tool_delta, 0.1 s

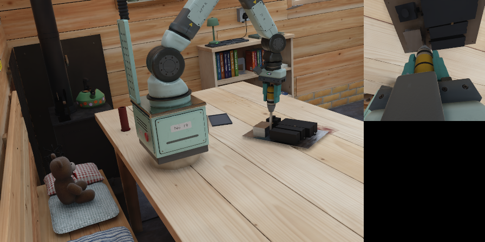R 307 457 1471, -6 100 3, 74 7 -67, 36. Camera 622, -4 33 94, 99 11 0

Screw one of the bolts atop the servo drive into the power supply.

R500500502500500500464
